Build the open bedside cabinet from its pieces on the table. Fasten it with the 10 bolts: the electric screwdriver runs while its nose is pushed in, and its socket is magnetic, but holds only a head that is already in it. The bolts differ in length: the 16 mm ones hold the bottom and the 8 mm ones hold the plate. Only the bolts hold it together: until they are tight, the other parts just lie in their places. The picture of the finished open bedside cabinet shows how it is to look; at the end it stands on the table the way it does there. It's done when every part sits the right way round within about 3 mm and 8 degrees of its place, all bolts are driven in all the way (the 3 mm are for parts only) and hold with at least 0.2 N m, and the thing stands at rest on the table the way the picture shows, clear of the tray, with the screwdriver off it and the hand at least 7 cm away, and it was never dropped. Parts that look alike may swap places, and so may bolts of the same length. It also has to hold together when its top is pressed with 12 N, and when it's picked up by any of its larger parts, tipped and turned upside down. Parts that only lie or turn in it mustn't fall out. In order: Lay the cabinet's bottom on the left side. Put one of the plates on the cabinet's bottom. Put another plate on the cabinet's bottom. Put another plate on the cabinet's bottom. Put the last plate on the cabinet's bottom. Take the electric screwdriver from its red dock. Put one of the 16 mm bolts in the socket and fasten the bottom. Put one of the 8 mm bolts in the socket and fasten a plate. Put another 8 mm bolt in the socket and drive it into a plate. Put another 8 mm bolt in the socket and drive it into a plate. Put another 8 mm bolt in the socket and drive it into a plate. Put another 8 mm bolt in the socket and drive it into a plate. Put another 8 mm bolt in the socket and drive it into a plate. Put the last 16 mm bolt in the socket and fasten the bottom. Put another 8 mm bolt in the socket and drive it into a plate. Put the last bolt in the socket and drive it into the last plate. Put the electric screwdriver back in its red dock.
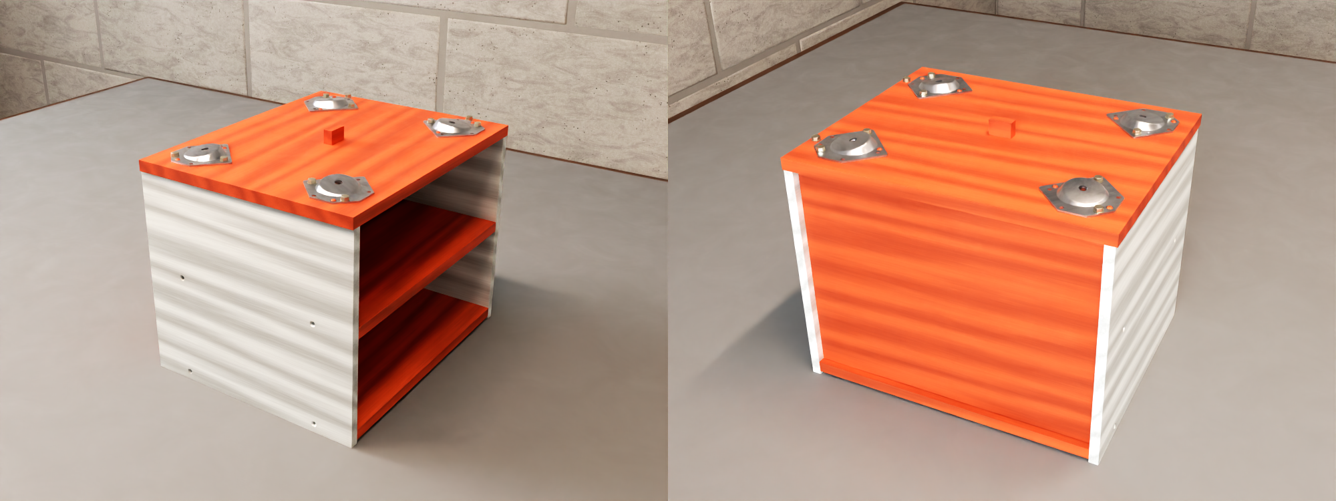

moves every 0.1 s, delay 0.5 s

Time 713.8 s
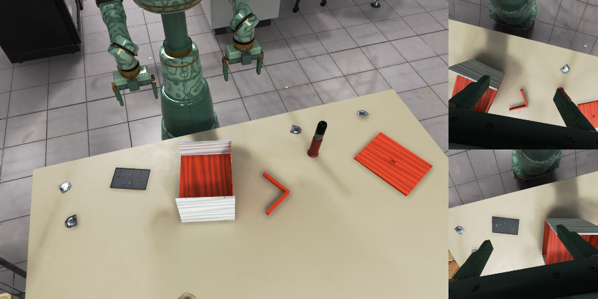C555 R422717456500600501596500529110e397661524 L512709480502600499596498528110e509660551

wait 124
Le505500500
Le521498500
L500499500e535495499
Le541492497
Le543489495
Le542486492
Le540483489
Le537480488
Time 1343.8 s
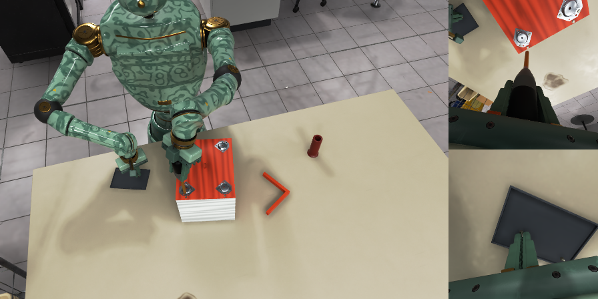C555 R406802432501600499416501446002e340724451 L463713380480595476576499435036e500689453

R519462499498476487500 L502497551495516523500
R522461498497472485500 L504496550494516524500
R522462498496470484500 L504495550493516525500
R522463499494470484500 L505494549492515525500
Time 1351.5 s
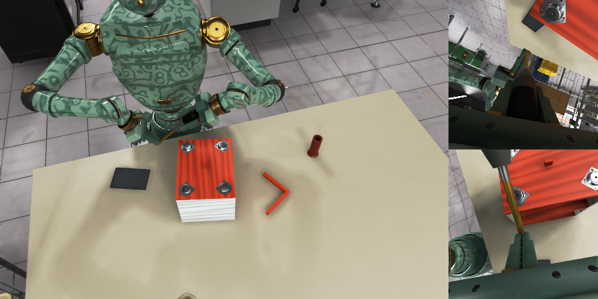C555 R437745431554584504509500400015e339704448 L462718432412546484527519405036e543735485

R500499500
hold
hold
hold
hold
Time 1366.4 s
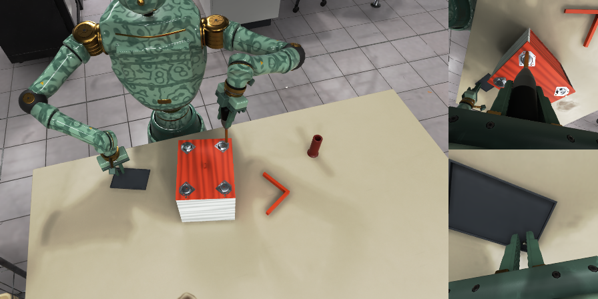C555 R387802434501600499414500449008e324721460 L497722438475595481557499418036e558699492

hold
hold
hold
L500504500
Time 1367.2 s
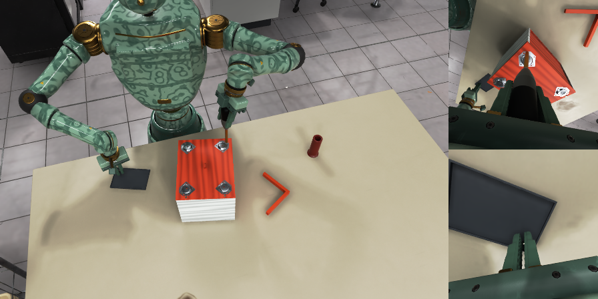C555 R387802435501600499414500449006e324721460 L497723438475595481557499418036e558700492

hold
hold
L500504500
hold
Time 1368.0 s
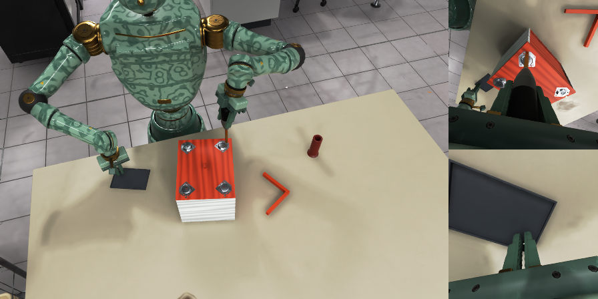C555 R387802435501600499414500449006e324721460 L497723438475595481557499418036e558700492

hold
L500504500
hold
hold
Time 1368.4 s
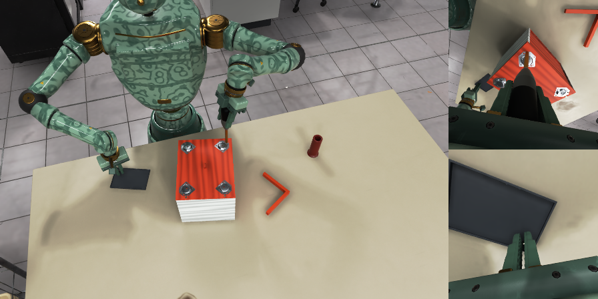C555 R387802435501600499414500449006e324721460 L497723438475595481557499418036e558700492

hold
hold
Le501498501
hold
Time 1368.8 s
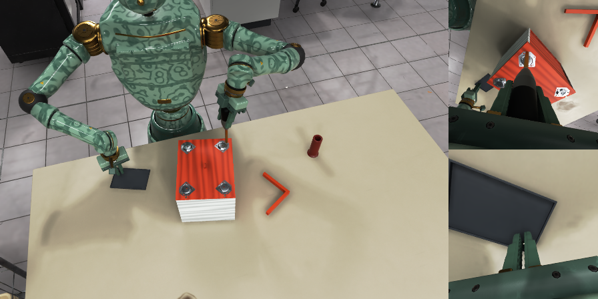C555 R387802435501600499414500449006e324721460 L497723438475595481557499418036e558700492

hold
hold
R502496499 L500500499
R504490496 L499493499
R508491491 L499486499
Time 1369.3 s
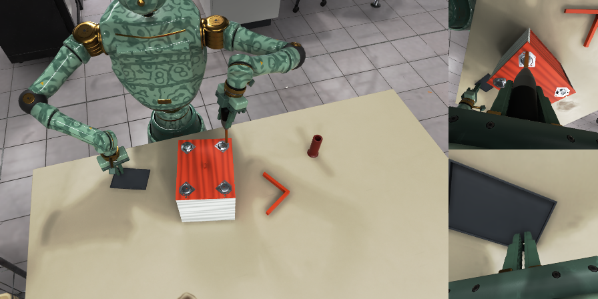C555 R387802435501600499414500449006e324721459 L497723438475595481557499418036e558699492

R513498487 L500479499
R513504489 L501477500
R507507494 L501480501
R501506499 L501487501
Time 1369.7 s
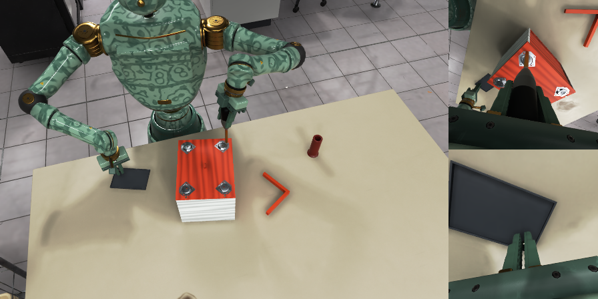C555 R388800434501600499414500449006e325721459 L497722437475595482557499418036e558698492

L500493501
R500501501500500500505
R500500500 L500499501
hold
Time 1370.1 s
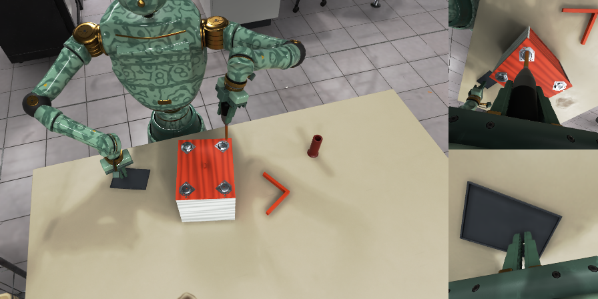C555 R392801429500600499414500449006e330722456 L498714437475595481557499418036e557694491

hold
L500499501
hold
R499500503500497500500e499496500
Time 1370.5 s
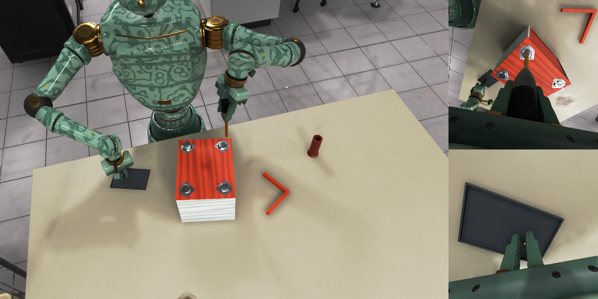C555 R392802429500600499414500449011e330722456 L498712437475595481557499418036e557693490

R496499506500491500500
R494499508500485500500
R494499508500482500500
R495500506500484500500
R495500505500490500500
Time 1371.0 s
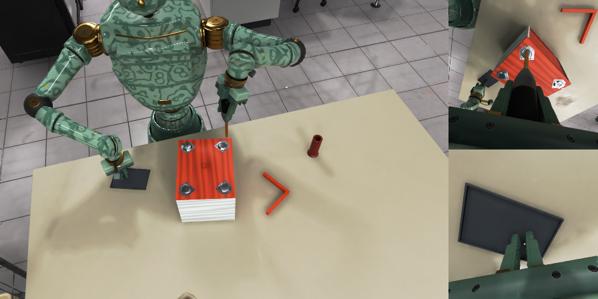C555 R392802430500600499415500448011e330721456 L498713437475595481557499418036e557693491

R496501504500495500500
hold
hold
hold
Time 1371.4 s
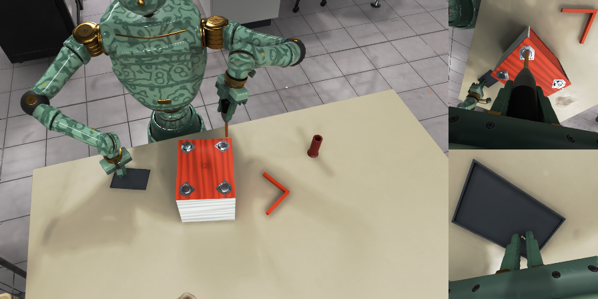C555 R389802432501600499429500430011e327719457 L498713437475595481557499418036e557693491

hold
hold
hold
hold
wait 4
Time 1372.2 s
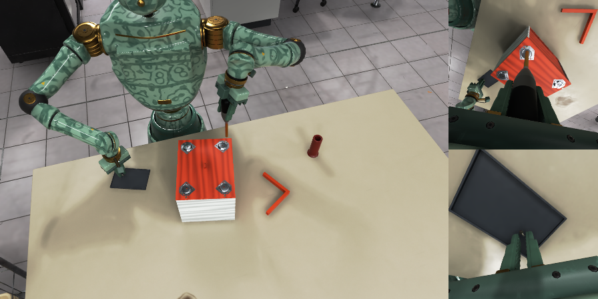C555 R388802433501600499432500427011e327719457 L498713437475595481557499418036e557693491

R500499501
R500499500500495500500
R500499499500485500500
R500499499500482500500
R500500500500489500500
R500500500
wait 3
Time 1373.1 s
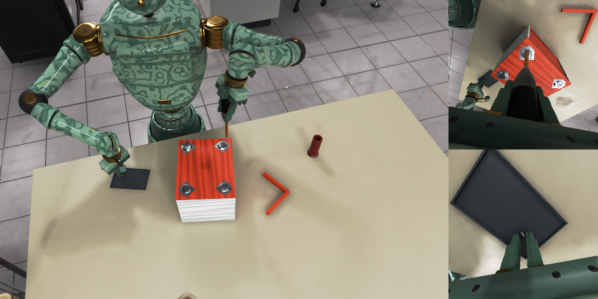C555 R388802433501600500445500416011e327718457 L498713437475595481557499418036e557693491

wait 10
R499499501
hold
R499500501
hold
hold
R500500501
hold
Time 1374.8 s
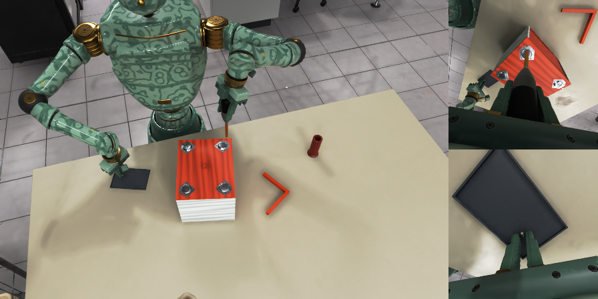C555 R388802433501600500448500415011e327718457 L498713437475595481557499418036e557693491

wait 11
R499500501500500500497
hold
R500500500500500500497
R500500500
R500500500500500500497
hold
hold
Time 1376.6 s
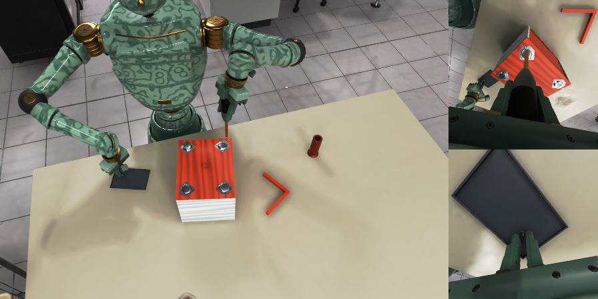C555 R388802433501600500448500415006e327718457 L498713437475595481557499418036e557693491

R500500500500500500505
hold
hold
hold
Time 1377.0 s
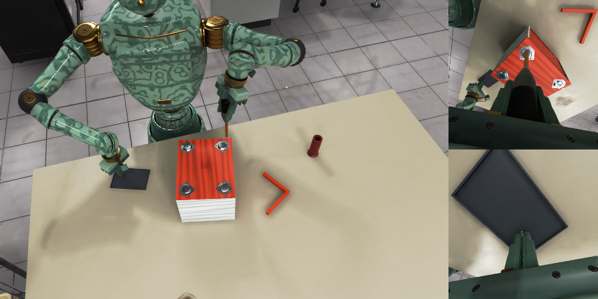C555 R388802433501600500448500415002e327718457 L498713437475595481557499418036e557693491

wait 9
R500499501500500500490
R501492500 L493499499499501503500
R502481499500500499500 L485499498499503508500
R508470500500497497500 L478498497498505514500
R516464500500493494500 L472498496497507520500
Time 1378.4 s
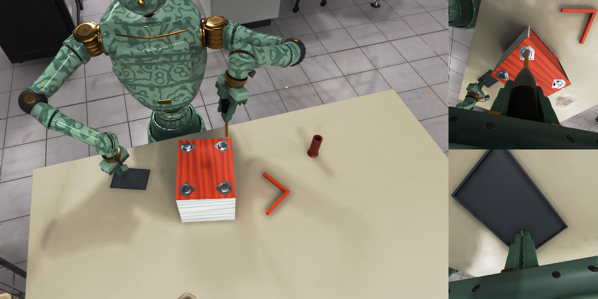C555 R388802433501600500448500415002e327718457 L498713437475595481557499418036e557693491

R526461500500489490500 L470498496496508523500
R533460499500485487500 L469497498496508524500
R537461498498482484500 L469497498495508524500
R539463497497481482500 L469496497495507525500
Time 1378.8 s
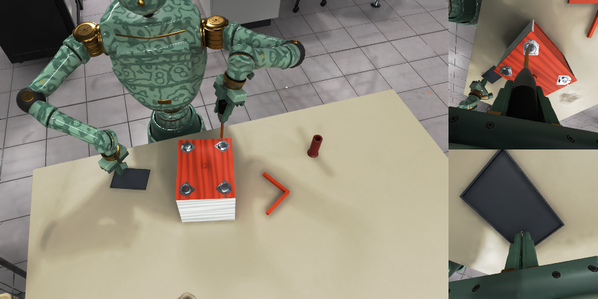C555 R390795433503600500449501414002e326714456 L492713436463591481554504416036e557696490

R540463497496481482500 L470497496495506524500
R541463497495482482500 L471500496495506522500
R540463498494484483500 L474505498496504514500
R538462498494486485500 L476509500498502506500
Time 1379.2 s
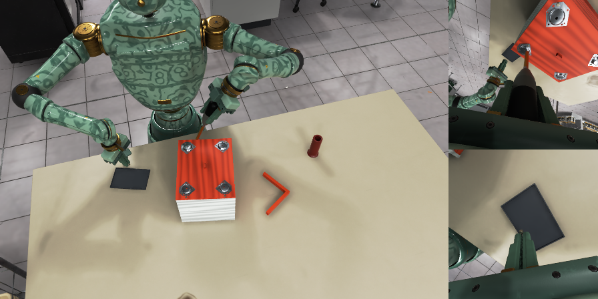C555 R403778432521598501469507405002e326709455 L479713434433572482540515409036e557706490

R532467498495490489500 L481510501
R527473499497494493500 L486510501500500501500
R521479499 L493506501
R514484499
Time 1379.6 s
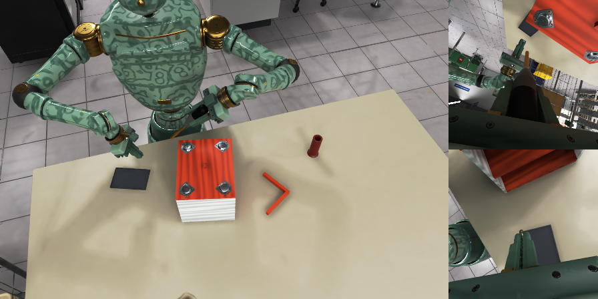C555 R420762431544590504498505400002e329708453 L467714432414548484527518406036e554717489

R508491500
hold
hold
hold
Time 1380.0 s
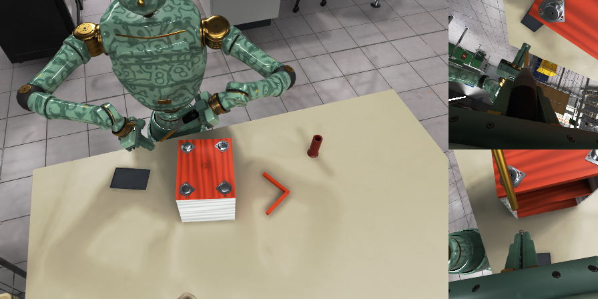C555 R432750430554584505509500400002e335706450 L461718432413546484527518405036e552721487

hold
R500499501
hold
hold
hold
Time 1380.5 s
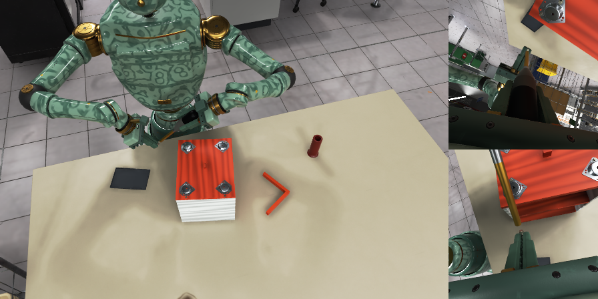C555 R434748430554584504508500400002e337705449 L461718432413546484527518405036e552721487

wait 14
R501498501
R504494501
R508490501
R510488500
R509490500
hold
R503495501 L497501501
hold
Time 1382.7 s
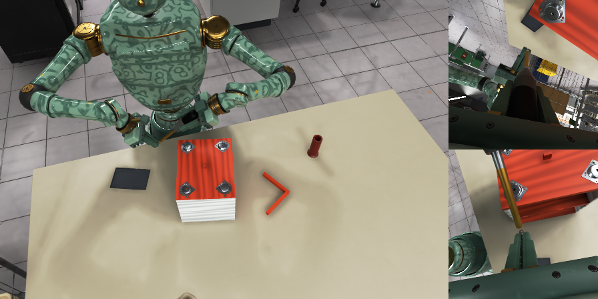C555 R436746430554584505508500400002e338704448 L461718432413546484527518405036e552721487

R501497501
R499500501
R497502502
R498501503
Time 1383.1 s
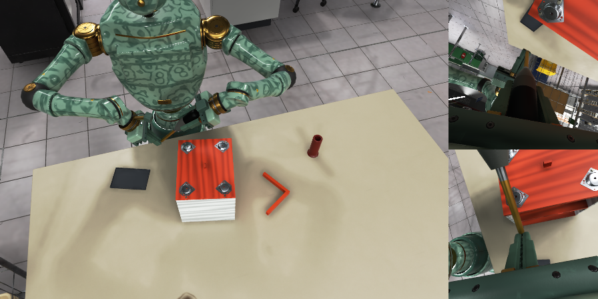C555 R438744430553585505508500400001e340702447 L462718432413546484527518405036e552720488

R499500503
hold
R500499502
hold
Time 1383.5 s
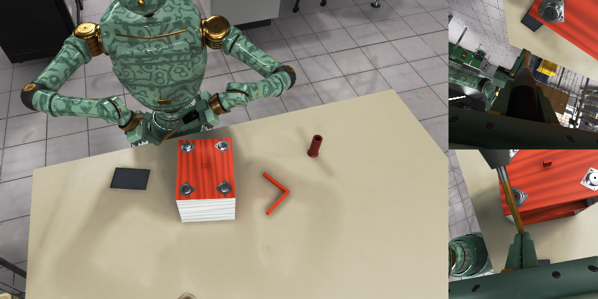C555 R437745430553584504508500400002e339703448 L461718432413546484527518405036e552721487

hold
hold
hold
hold
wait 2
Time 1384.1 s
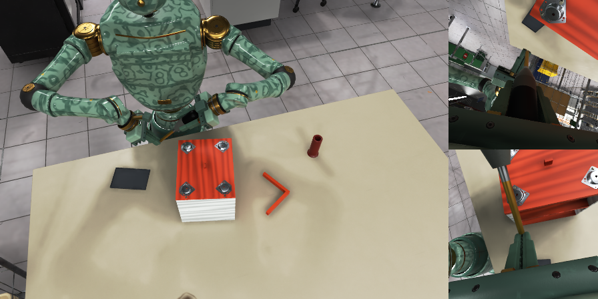C555 R437745431554584504508500400002e339703448 L461718432413546485526519405036e552721487

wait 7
R500499501
R500500500500499500514
R500501499500499500512
hold
hold
hold
hold
hold
hold
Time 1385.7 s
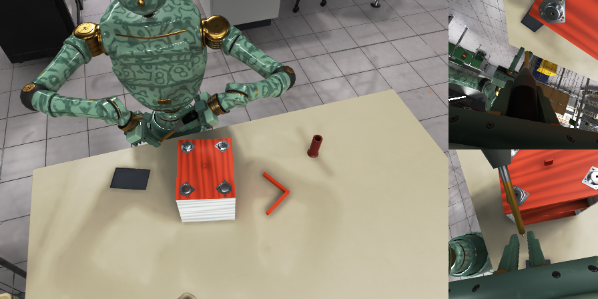C555 R437745431554584505509500400014e339703448 L461718432413546484527518405036e552721487

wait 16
R497496501
R489490501
R480481500 L502496501
R469473499 L507489502
R462469499 L514485502500500495500
R460470498 L520488503501500485500
R464474498500500500500 L524493503501500478500
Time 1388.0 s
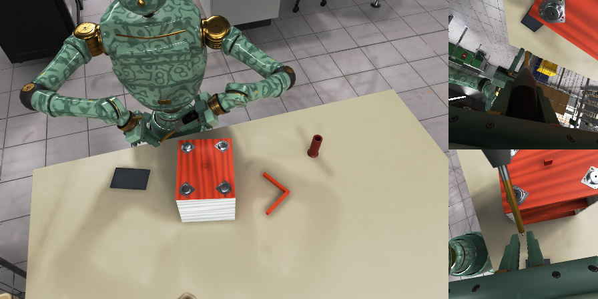C555 R435743430554584505509500400014e337702449 L461718432413546484527518405036e552721487

R472480498 L526496503501500474500
R483486499 L527497503501500472500
R493494500 L527498502501500472500
L527500501501500473500
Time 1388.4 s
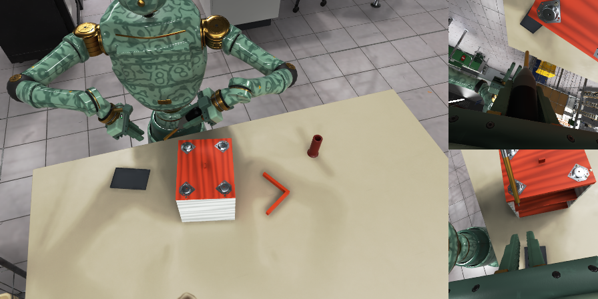C555 R420731429554584504509499400014e326696455 L467714432418555485528516405036e553715487

R500500501 L527503502502500475500
L525506502501500479500
L515511502501500488500
L507513502
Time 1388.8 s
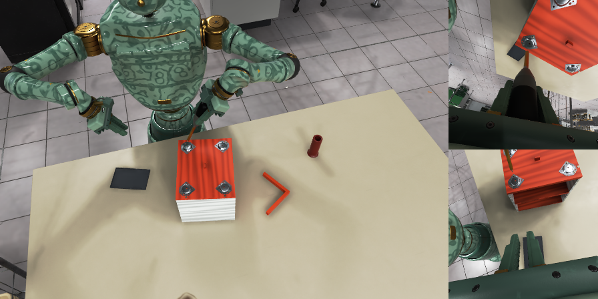C555 R412725429554584504509500400014e321694459 L478712434445583486533506406036e552701483

hold
hold
hold
L500499501
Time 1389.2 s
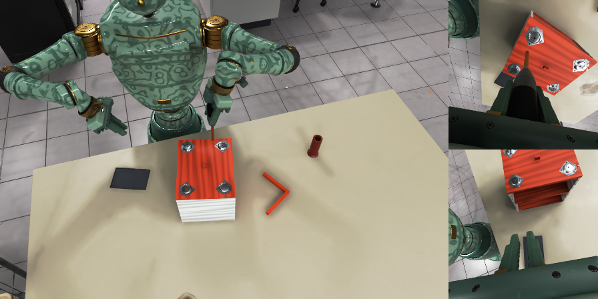C555 R412725429554584504509500400014e321694459 L487715434471595488534499406036e551694482

hold
hold
hold
hold
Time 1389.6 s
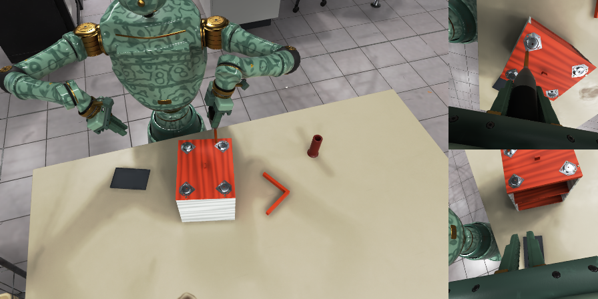C555 R412725429554584504509500400014e321694459 L488717434472595489534499406036e551695482

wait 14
L499500501
L498504500
L498506499
L499504499
hold
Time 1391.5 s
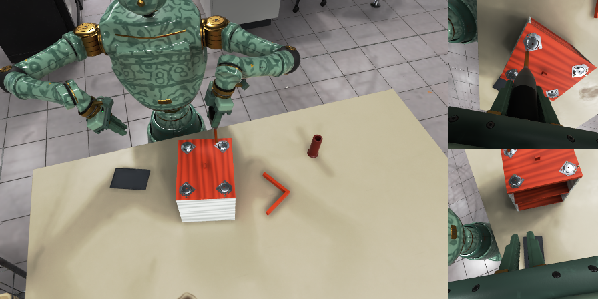C555 R412725429554584504509500400014e321694459 L488717434472595489534499406036e551695482

hold
hold
hold
hold
